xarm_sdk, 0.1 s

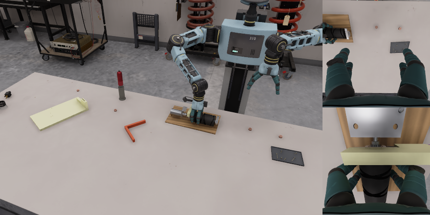R 482 -183 36, -2 0 -100, -100 0 2, 59, tips 18 -38 130, 19 37 131, -19 37 131, -19 -40 131. L 503 128 321, 0 0 -100, 0 100 0, 112, tips 19 66 131, 19 -66 131, -19 -66 131, -19 66 131. Base. Camera 1611 11 929, -76 -28 -59, -35 94 0
right.set_servo_cartesian([482.0, -183.5, 35.9, 179.1, 0.2, -89.9])
right.set_gripper_position(451)
right.move_thumb(18.2, -38.1, 130.3)
right.move_index(18.6, 37.4, 130.6)
right.move_middle(-18.6, 37.4, 131.1)
right.move_ring(-18.6, -40.2, 131.4)
left.set_servo_cartesian([503.5, 127.5, 320.9, -179.9, 0.0, -179.9])
left.set_gripper_position(850)
left.move_thumb(18.6, 66.0, 131.1)
left.move_index(18.6, -66.1, 131.0)
left.move_middle(-18.6, -66.1, 131.0)
left.move_ring(-18.6, 66.0, 131.1)
base.move(0.0, 0.0, 0.0)

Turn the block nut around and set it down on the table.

right.set_servo_cartesian([481.1, -183.5, 36.1, 179.4, 0.3, -89.8])
right.set_gripper_position(471)
right.move_thumb(18.2, -40.4, 130.3)
right.move_index(18.6, 40.8, 130.6)
right.move_middle(-18.6, 40.8, 131.1)
right.move_ring(-18.6, -42.6, 131.4)
left.set_servo_cartesian([503.7, 127.7, 320.9, -179.9, 0.0, -179.9])
left.move_thumb(18.6, 66.1, 131.0)
left.move_ring(-18.6, 66.1, 131.0)
